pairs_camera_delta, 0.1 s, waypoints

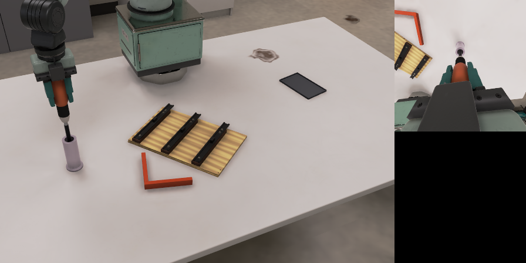R -346 -85 1122, -2 78 63, -90 25 -34, 35. Camera 884, 2 -78 -63

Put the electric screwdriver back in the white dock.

position x=-1 y=+36 z=+30 rotation rx=-0.1 ry=-0.3 rz=-0.3 grip=-35
